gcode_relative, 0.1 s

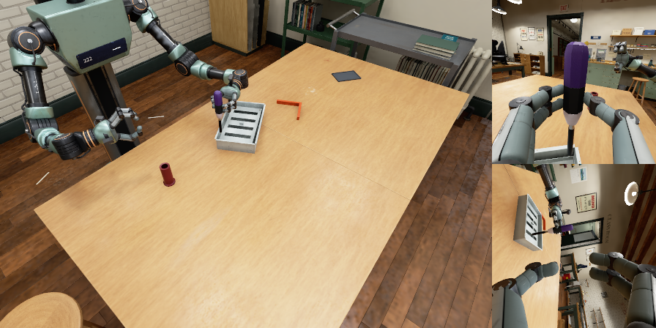R 584 -155 276, 35 94 4, 11 -8 99, 40, tips 0 -29 129, 12 28 131, -12 28 131. L 667 148 210, 33 -94 1, -94 -33 3, 24, tips 0 20 146, 12 -21 146, -12 -21 146. Base. Camera 1371 -516 877, -45 53 -72, 77 64 -1

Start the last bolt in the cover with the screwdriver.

T1 G91 G1 X0.0 Y0.0 Z0.0 A0.0 B0.0 C0.0 S40.6
T2 G91 G1 X-0.8 Y-0.5 Z-1.9 A0.0 B0.0 C0.0 S9.3
